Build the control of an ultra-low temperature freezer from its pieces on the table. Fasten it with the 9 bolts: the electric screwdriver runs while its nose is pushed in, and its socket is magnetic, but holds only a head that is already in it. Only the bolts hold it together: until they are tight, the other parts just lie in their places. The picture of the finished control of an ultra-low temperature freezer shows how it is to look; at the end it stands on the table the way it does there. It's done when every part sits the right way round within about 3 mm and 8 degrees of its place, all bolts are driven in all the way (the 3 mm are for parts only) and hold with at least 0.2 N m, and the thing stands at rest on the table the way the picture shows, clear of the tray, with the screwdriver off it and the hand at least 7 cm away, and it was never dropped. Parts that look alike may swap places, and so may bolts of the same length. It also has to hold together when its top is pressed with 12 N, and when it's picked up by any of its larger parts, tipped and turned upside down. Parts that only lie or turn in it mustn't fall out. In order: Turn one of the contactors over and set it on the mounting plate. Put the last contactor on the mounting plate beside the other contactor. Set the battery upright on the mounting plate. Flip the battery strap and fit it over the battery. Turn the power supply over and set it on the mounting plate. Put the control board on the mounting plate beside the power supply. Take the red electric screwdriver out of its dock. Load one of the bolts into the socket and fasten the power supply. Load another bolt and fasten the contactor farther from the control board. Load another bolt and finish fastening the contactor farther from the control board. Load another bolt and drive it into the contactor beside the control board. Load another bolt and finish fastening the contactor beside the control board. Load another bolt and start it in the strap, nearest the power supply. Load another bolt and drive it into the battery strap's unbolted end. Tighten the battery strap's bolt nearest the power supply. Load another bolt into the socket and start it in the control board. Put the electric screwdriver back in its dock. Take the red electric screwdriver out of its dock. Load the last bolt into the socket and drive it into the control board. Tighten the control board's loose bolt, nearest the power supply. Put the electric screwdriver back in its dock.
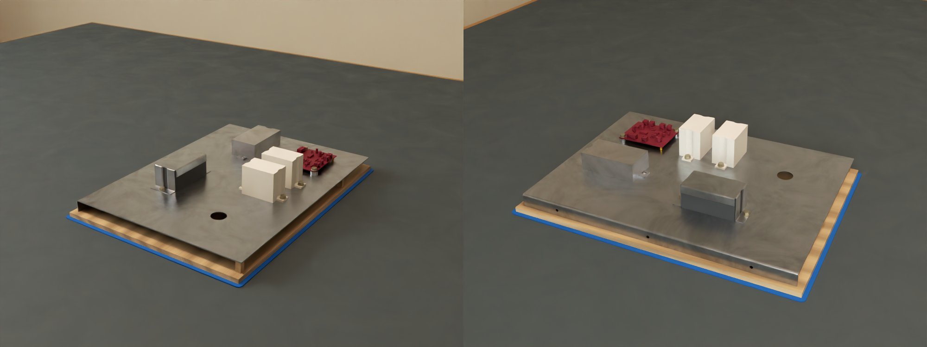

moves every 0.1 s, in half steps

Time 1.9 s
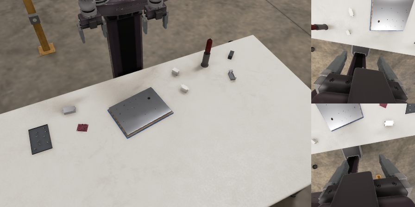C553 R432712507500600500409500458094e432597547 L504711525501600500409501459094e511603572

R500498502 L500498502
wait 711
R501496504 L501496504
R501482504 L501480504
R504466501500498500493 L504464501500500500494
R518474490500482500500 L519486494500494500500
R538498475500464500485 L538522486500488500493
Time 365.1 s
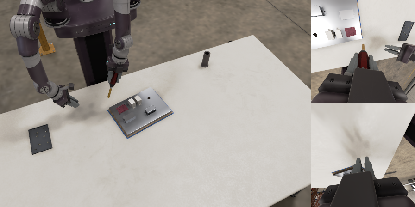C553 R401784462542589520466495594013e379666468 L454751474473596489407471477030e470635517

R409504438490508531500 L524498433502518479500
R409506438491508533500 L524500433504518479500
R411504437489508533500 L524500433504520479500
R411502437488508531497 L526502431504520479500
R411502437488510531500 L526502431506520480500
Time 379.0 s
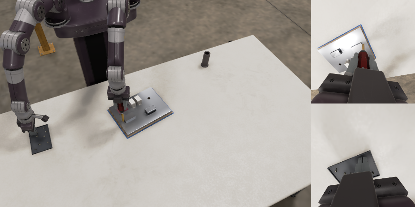C553 R353799429491600499484500599002e366680462 L464763445501600501400501504030e466663499

L500496502
hold
hold
hold
L498496502
hold
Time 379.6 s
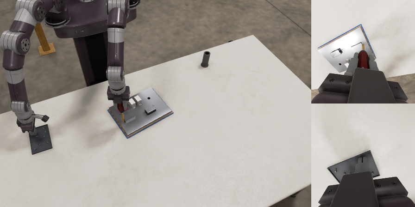C553 R353799429491600499484500599002e366680463 L464764445502600501400501504030e466663499

L498496500
L502496500
L504496499
L504496501
L503496505
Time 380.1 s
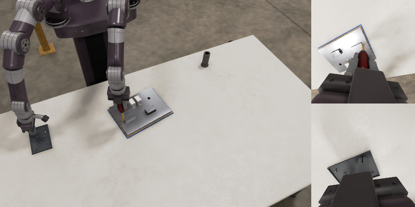C553 R353799429491600499484500599002e366680462 L464763444501600501400501504030e466664499

hold
L499498506
L499498504
L498498502
L500498500
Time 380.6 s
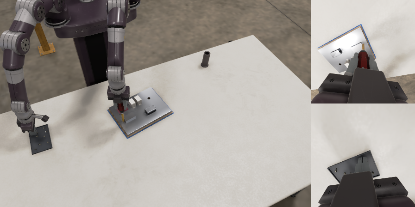C553 R353799429491600499484500599002e366680463 L464764445501600501400501504030e466663499

L500500500
hold
hold
hold
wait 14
R501494504
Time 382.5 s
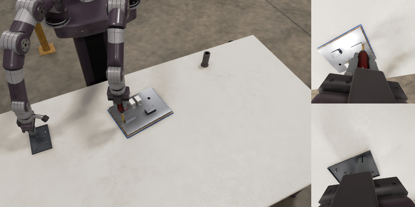C553 R353799429491600499484500599002e366680463 L464764445502600501400502504030e466664499

R501480504 L500498502
R502460502 L501500504
R505442505502500498500 L501500504
R520446516503498493500 L501502504
R540464532506496489500 L500508502
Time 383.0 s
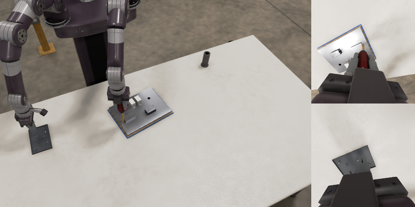C553 R356788431494600499482500598002e366670463 L464764445502600501400502504030e466664499

R556482543509494484500 L500510502
R562494548510494479500
R564498548510494479500
R564500550510494479500 L500506502
R564498550509494477500
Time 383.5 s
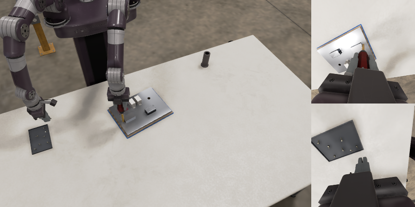C553 R372787443511599507477495597002e370665464 L464765445502600501400502504030e466665499

R566498549507494478500
R565498547507492478500
R566498549507492478500 L500506502
R564496550507494478500
R564496548507494478500
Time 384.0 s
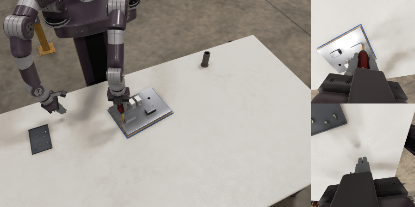C553 R389786455529595515470494595002e374665466 L464765445502600501400502504030e466665499

R564496548506494478500
R566496549506494478500 L500506502
R566496549507494478500
R566496549507494478500
R564496548507496478500 L500506502
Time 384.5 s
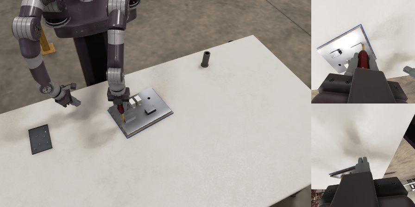C553 R407786468545587522463495593002e380667468 L464766445502600501400502504030e466666499

R564496548509496477500
R564496550507496476500
R564496548503494477500
R556496541502496479500
R546496535501498484500 L500506502
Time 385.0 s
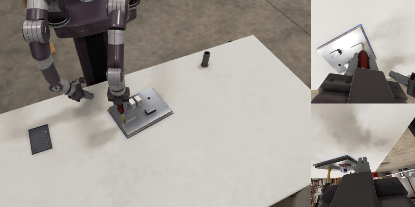C553 R423785479559576528459498591002e387672470 L464766445502600501400502504030e466666499

R530496524501498487500
R513498512
hold
L500506502
L500508502
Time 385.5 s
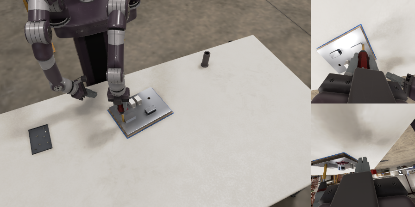C553 R425785481562573529458500591002e389674470 L464766445502600501400502504030e466666499

hold
hold
hold
hold
hold
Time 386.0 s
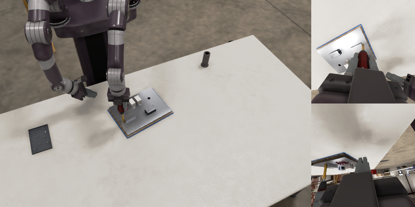C553 R425785481562573529458500591002e389674470 L464766445502600501400502504030e466666499

hold
L500506502
hold
hold
hold
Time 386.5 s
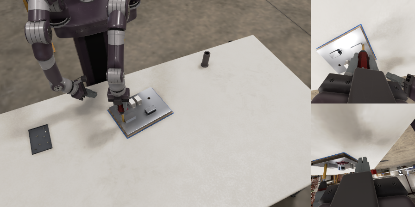C553 R425785481562573529458500591002e389674470 L464766445502600501400502504030e466666499

hold
hold
hold
hold
hold
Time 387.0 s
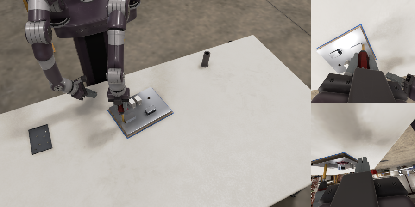C553 R425785481562573529458500591002e389674470 L464766445502600501400502504031e466666499

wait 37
L500504502
L500494502
L500482502
L498470500
L496450501
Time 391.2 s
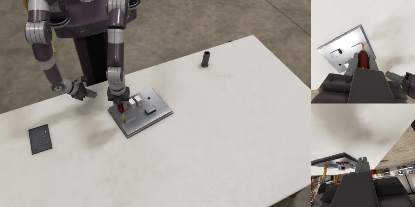C553 R425785481562573529458499591002e388674470 L464763444501600501400501504031e466663499

L493438514497496505500
L488436529496492509500
L484456550495486513500
L479480566494482518500
L477492573496480521500
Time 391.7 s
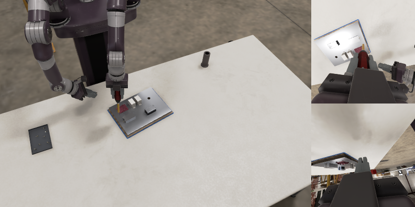C553 R425785481562573529458500591002e388674470 L460752454492600495400492495030e467645506

L477492575496480521500
L477494575494480522500
R500498502 L477494573495480524500
L477494573497480523500
R503498503 L475498573499480523500
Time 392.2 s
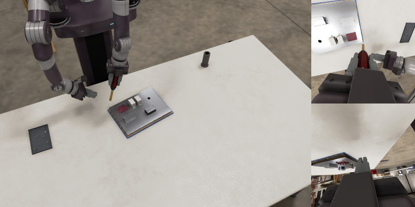C553 R425785481562573529458500591002e388674470 L454750473474596488407471478030e470635516

R511500506 L477498573499480523500
R519502510 L476498571499482523500
R521504512 L481500562498486521500
R519504510 L486498548499488516500
R512502508 L493498526
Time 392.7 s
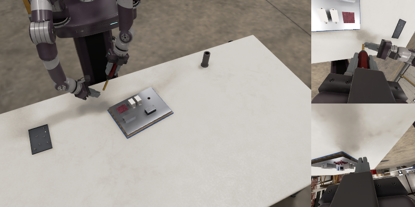C553 R430786483562573529458500591002e393675471 L448750489459589481418455464030e472635527

hold
L498498502500500502500
hold
hold
hold
hold
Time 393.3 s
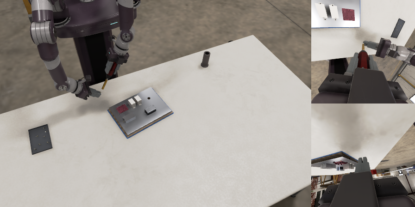C553 R430786483562573529458500591002e393675471 L448751490458589482419454463030e472635527

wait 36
R500496502
R507488503502500498500
R513480505503500495500
R516476507505500493500
R514478507
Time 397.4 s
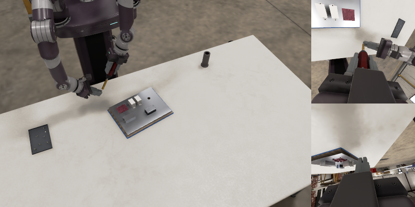C553 R432783483564571530458499591002e394673471 L448751490458589482419454463030e472635527

R509482504502500498500
R505486503
R503494503
R505498505
R501498506
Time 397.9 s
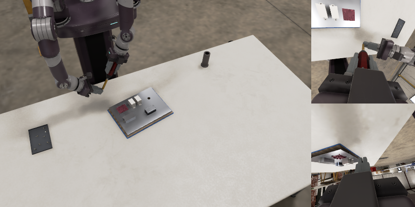C553 R434781484565570531458499591002e395671472 L448750490458589482419454463030e472635527

R499496504
R497496503
R496496501 L500498500498500500500
R500496498
R502496498
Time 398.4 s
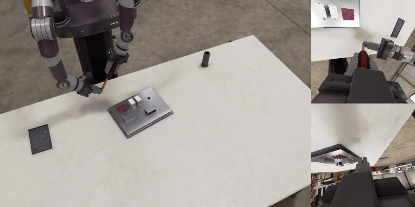C553 R433780484565570531458499591002e394671472 L448750490457588482419453464030e472635527

R504498499
hold
R503498503
R501496506
R501498506
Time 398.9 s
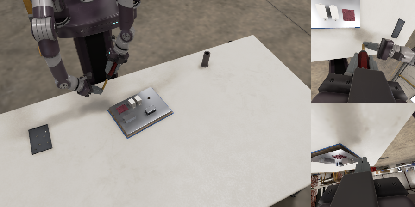C553 R434780484564570531458499591002e395671472 L448750490458589481419454464030e472635527

R503498505
hold
hold
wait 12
R503494503
R507488505
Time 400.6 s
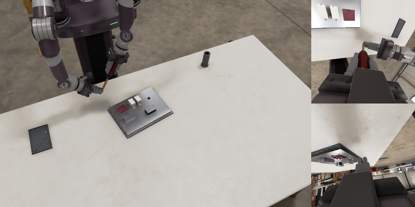C553 R434780484564570530458499591002e395671472 L448750490458589482419454464030e472635527

R507488505
hold
R501496504
R497500503
R496502501
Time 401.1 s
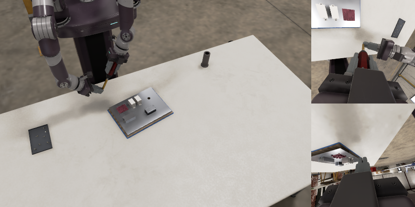C553 R434780484565570531458499591001e395670472 L448750490458589482419454464030e472635527

hold
hold
hold
hold
hold
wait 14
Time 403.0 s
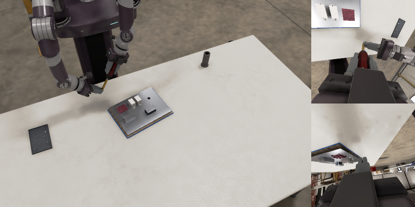C553 R434780484565570531458499591001e395671472 L448751490458589482419454464030e472635527

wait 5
R501500504500500500515
hold
R500498502
hold
hold
hold
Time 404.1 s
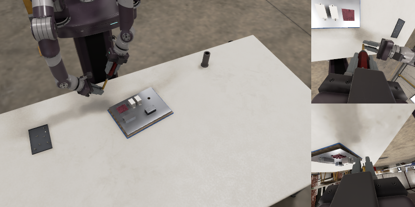C553 R434780484565570531458499591016e395671472 L448750490458589481419454464030e472635527

R498500500
R493510497
R484516493
R466508487500500502500
R449496474499500506503 L502498502
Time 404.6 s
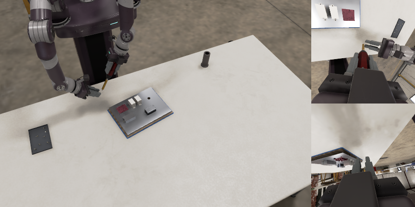C553 R429782481564570531458498591016e391673471 L448751490458589481419454464030e472635527

R431498456495502515500 L516496497501504494500
R419504440491504524496 L532496489501506487500
R414506433490504529500 L545496482502508483500
R413506429488504531500 L555498478504510481500
R413506427489506533500 L560500475506512480500
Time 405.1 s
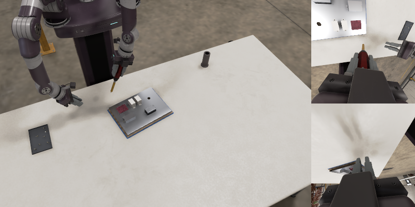C553 R406784464548585523463496593013e380668468 L459750485469594487411466469030e474633523

R413506427489506533500 L562498474506512478500
R413506429489504533500 L562498474506512478500
R411504431488504531497 L560500477506512478500
R411502431486506532507 L558502477506512480500
R411502431486506532500 L560502475508512480500
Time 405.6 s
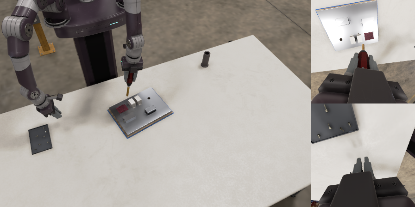C553 R382785445523597512469496595010e373665465 L475751477486599495403485479030e478634516

R413502429486506532500 L560504475507512478500
R508498509502500498500 L495498505498498502500
hold
R523494522501498494503
hold
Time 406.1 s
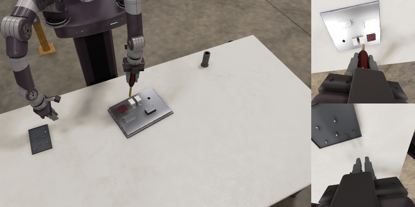C553 R380785444522597511469496595013e372665465 L476751477487599496403486479030e479634515

R500498500500500500496
R500498502 L500496500
hold
R485498489497502507500 L512498499501504496500
R443502455491504523500 L540502485505510487500
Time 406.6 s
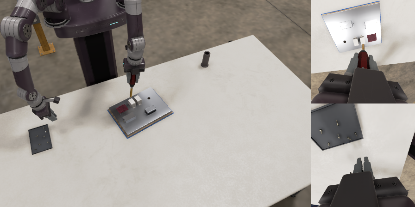C553 R377786442518598510470496595008e372665464 L478752476489599497402489481030e479635514

R411506427485506534500 L554512474508512480500
R407504422485506534500 L542530479504508483500
R418506432486506528500 L523542491502504489500
R436514450488504521500 L508540500
R459526470491502516500 L501530506
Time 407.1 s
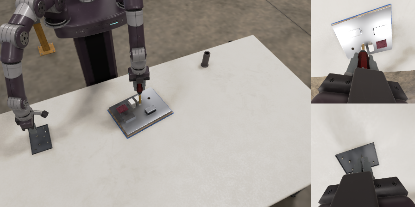C553 R356789425494600499475499597008e368672462 L485761471499600501401499486030e480644509

R481534486 L499514506
R495532497 L501502504
R500516502
hold
hold
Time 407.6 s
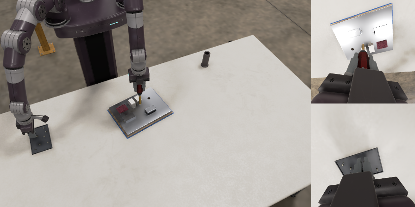C553 R354795424491600498476500597008e367679462 L485762472499600501401499486030e480645508

hold
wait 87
R500502502
R500510502 L503498503
R500514502 L503500505
R500512502 L501500504
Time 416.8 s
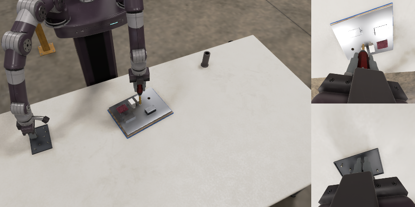C553 R354797424491600498475500597008e367681462 L486762472499600501401499486030e481645508

R501508504500498500500 L499500504
R500506502 L499498504
L499498504
R500500502500500500503 L498496500
R500500502500500500503 L500496498
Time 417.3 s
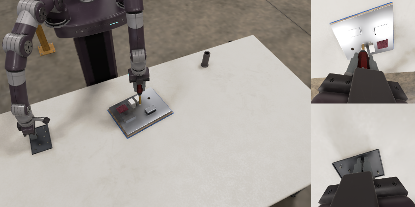C553 R354799424491600498475500597010e367683462 L485763472499600501401500486030e480646508

R500500502500502500496 L504498499
hold
R501500504500500500495 L505498503
L503498505
R501500504 L502498508
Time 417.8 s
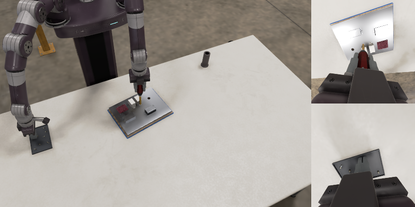C553 R354799424492600498475500597002e367683462 L486763472499600501401499486030e481646508

L499498506
L498498502
L500500500
L500502500
hold
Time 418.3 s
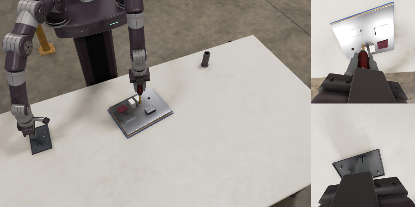C553 R354799424492600498475500597002e367683462 L486763472499600502401500486030e481646508

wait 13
L500500502
L500498502
L500496502
hold
hold
L498498502
L497498503
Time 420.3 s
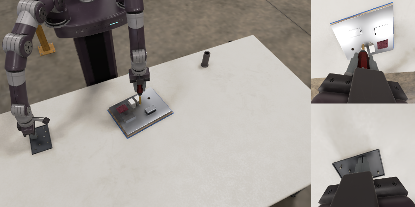C553 R354799424492600498475500597002e367683462 L486763472499600501401499486030e481646508

L498496500
L502496500
hold
L505498503
L505498505
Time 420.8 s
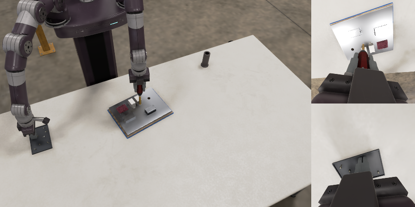C553 R354799424492600498475500597002e367683462 L486763472499600501401499486030e481646508

L503498505
L499498506
hold
L498500502
hold
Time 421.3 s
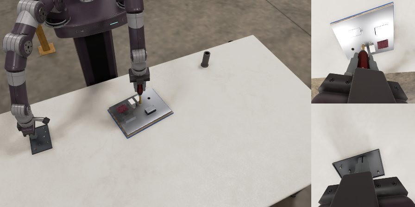C553 R354799424492600498475500597002e367683462 L486763472500600501401500486030e481646508

L500502500
hold
hold
hold
hold
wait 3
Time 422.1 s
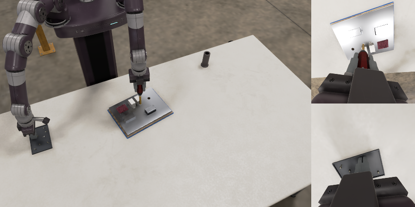C553 R354799424492600498475500597002e367683462 L486763472500600502401500486030e481646507

hold
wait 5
L500500502
L500496502
hold
hold
